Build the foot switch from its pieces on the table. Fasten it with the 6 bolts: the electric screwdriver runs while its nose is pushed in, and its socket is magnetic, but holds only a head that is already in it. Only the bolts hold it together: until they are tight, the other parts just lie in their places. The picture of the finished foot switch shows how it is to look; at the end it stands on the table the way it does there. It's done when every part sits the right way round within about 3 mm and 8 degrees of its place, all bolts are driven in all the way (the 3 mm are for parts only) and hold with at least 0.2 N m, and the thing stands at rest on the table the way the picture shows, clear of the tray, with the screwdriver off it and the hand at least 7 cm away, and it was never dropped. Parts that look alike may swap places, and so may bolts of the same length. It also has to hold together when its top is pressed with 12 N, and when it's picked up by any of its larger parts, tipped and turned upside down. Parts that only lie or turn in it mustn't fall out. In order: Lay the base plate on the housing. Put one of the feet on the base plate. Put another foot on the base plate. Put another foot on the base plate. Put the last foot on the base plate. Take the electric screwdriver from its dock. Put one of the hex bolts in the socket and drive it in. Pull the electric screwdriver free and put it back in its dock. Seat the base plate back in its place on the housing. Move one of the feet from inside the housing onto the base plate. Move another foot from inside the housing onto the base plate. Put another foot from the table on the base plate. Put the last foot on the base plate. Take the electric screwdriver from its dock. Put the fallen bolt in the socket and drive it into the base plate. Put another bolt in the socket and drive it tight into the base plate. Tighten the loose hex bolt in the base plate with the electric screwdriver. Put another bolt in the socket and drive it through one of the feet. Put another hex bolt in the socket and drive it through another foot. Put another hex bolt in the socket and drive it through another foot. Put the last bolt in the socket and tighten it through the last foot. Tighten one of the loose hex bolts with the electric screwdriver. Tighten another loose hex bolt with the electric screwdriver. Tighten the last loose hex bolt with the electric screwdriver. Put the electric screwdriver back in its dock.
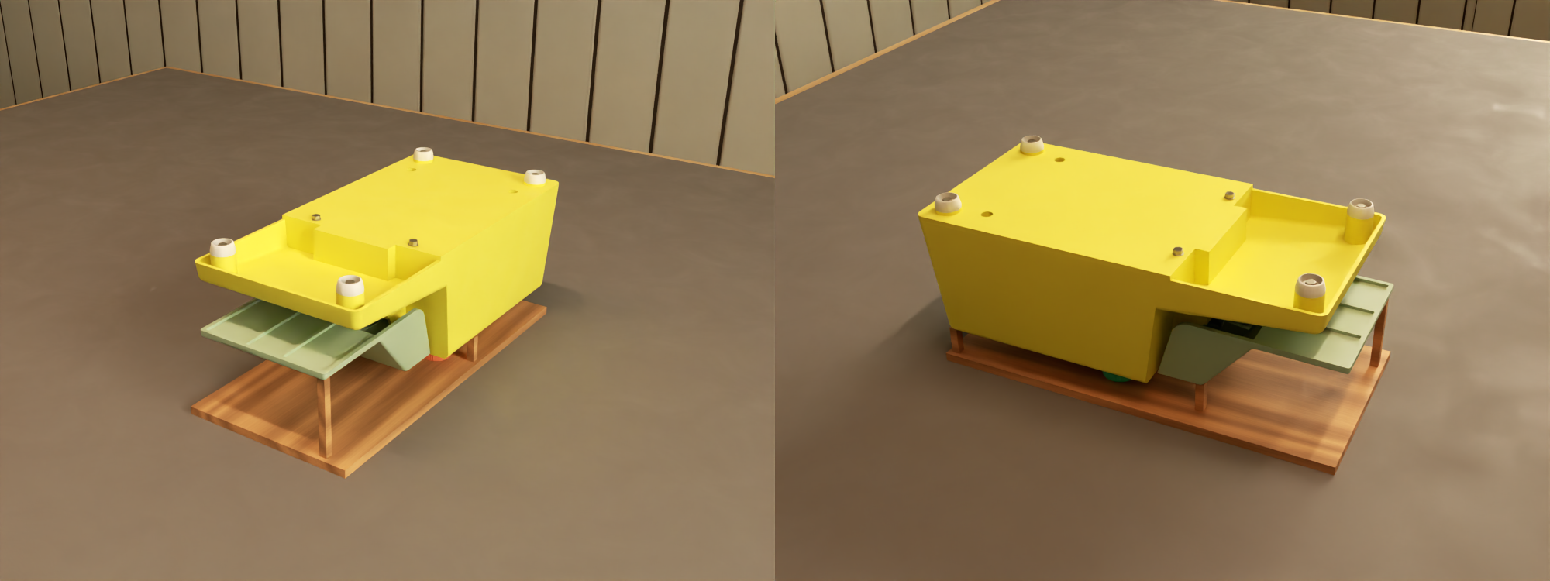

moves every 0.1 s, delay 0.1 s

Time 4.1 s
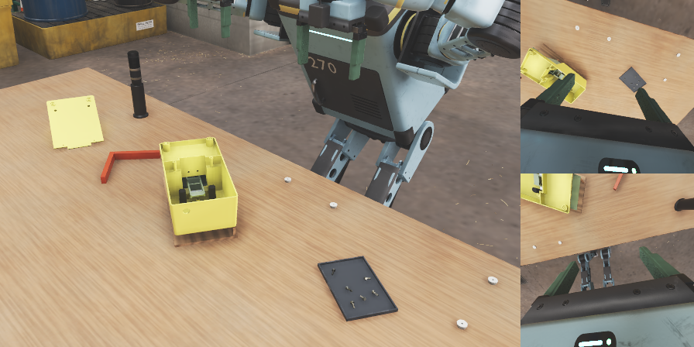C530 R471584565500600500430500571110e435564623 L533579479500600501571500429110e603552461

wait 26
R497500499500501500500
R492500497500504500500e500497504
R483501495500509500500e501493510
R472503493500514500500e502490514
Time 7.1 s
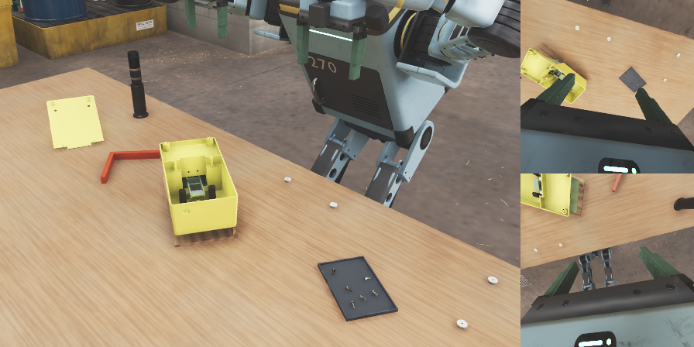C530 R468584564500600500433500574110e435564624 L533578479500600500571500429110e603552461

R462506491500518500500e503489516
R454508490500522500500e504486516
R450512491500525500500e502491513
R450516492499525501500
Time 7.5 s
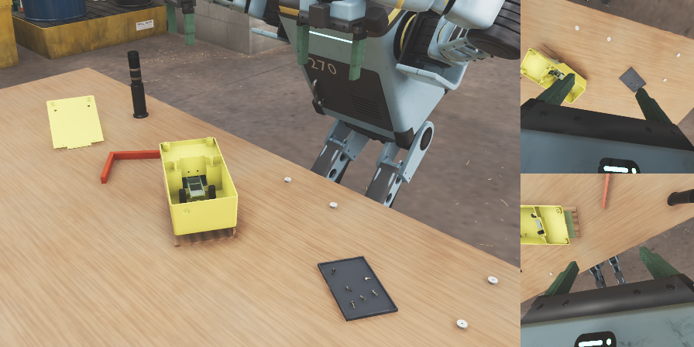C530 R451587560500600500457500590110e436559630 L533579479500600501571500429110e603553461

R450521494499525501500
R450524495500525500500
R452525496500526501488
R454528497500526501500
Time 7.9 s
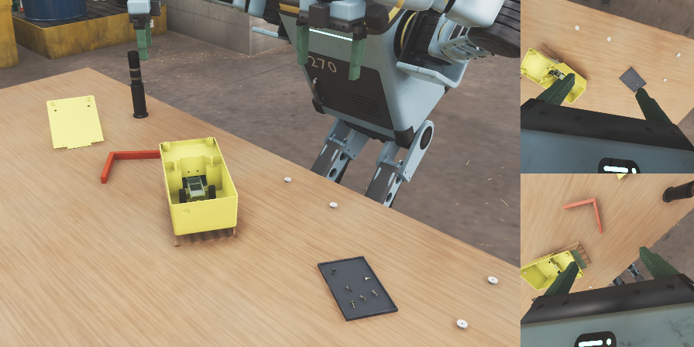C530 R429596558500600500494500600109e436562632 L533579479500600501571500429110e603552461

R455530498500525501482e498509496
R455531498500525501500
R457533499500525501495
R459536500500525500500
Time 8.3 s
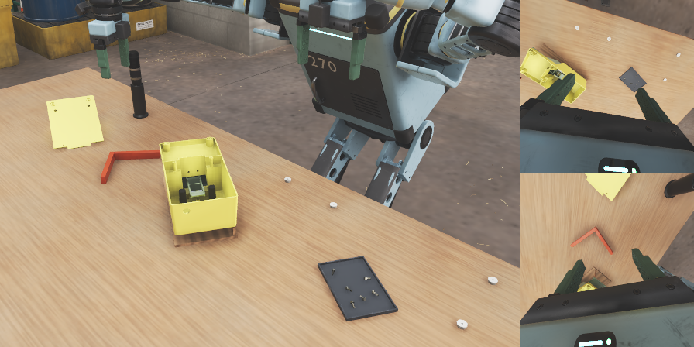C530 R410608558500600500532500595080e435566629 L533579479500600501571500429110e603552461

R461538501499525500500
R462540502499526501500
R465542504500526501500
R469544505500525500500
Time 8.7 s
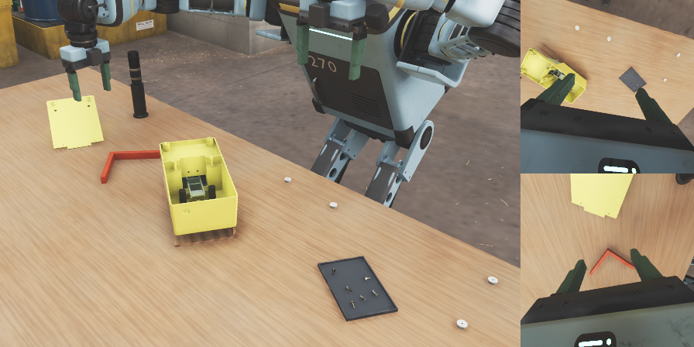C530 R393625559500600500565500576080e434573625 L533579479500600501571500429110e603552461

R473547506500525501500
R478548507500524501500
R484544507500521500500
R489538505499516500500
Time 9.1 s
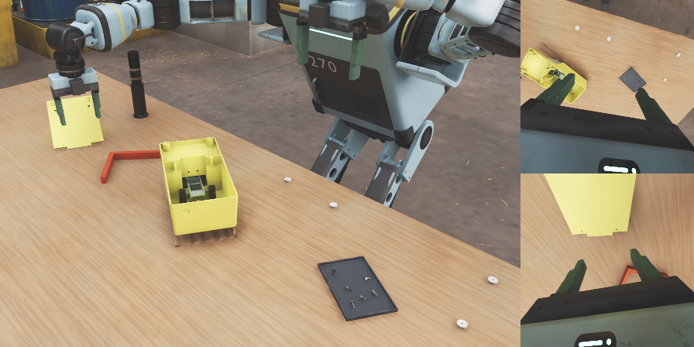C530 R382644562500600501588500548080e434582619 L533579479500600501571500429110e603552461

R494528503499510501500
R497518502500505501500
R499509500
R500504499500501500500
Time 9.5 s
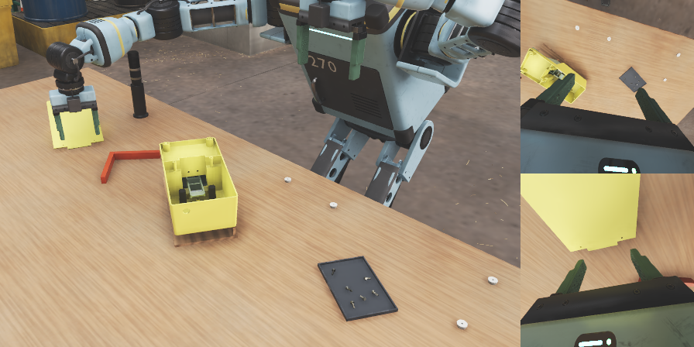C530 R379655564499600500593500536080e434588616 L533579479500600501571500429110e603552461

hold
hold
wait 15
R500501500
R498505500
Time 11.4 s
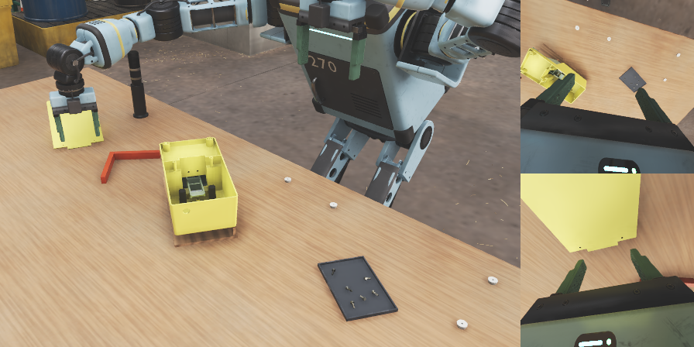C530 R379655564500600500594500535080e434589616 L533579479500600501571500429110e603552461

R496509500500499500500
R495513501
R496515501
R498514501
